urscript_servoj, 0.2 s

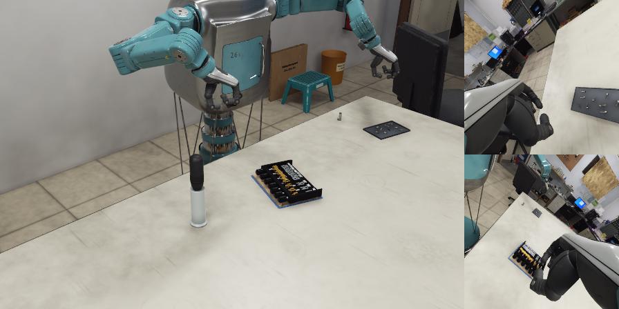R joints 84 70 -55 81 113 -89 -58, 495 -406 267, 1 0 -100, 34 94 0, 7, tips 18 31 107, 18 63 108, 6 44 74. L joints 104 72 -103 118 50 -81 92, 502 397 161, 0 0 -100, -77 -64 0, 7, tips 18 -32 106, 18 -63 108, 7 -44 74. Torso joints 258. Base. Camera 1448 -1246 823, -65 59 -48, 67 74 0
servoj([1.4638, 1.2194, -0.9636, 1.4058, 1.9757, -1.5614, -1.0038]) # right
rq_move(236) # right
set_thumb([0.018, 0.031, 0.107]) # right
set_index([0.018, 0.063, 0.108]) # right
set_middle([0.006, 0.044, 0.074]) # right
servoj([1.8080, 1.2579, -1.7895, 2.0543, 0.8667, -1.4089, 1.6013]) # left
rq_move(238) # left
set_thumb([0.018, -0.032, 0.106]) # left
set_index([0.018, -0.063, 0.108]) # left
set_middle([0.007, -0.044, 0.074]) # left
set_torso([0.258])
set_base([0.000, 0.000, 0.0000])

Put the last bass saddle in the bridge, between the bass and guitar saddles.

servoj([1.4642, 1.2186, -0.9638, 1.4052, 1.9755, -1.5617, -1.0037]) # right
rq_move(237) # right
set_middle([0.007, 0.044, 0.074]) # right
servoj([1.8054, 1.2507, -1.7896, 2.0460, 0.8859, -1.3911, 1.5539]) # left
set_thumb([0.018, -0.031, 0.106]) # left
